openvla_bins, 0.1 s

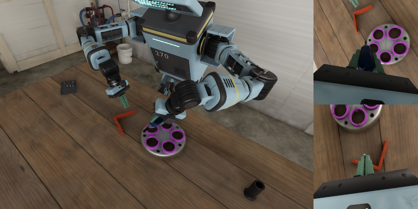R -162 4 894, 31 85 43, -56 53 -63, 2. L 2 64 690, -45 45 77, 89 25 37, 33. Base. Camera 713, 4 -75 -67

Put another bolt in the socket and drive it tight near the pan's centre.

128 128 128 128 128 128 0 119 112 135 124 134 136 0 128 128 128
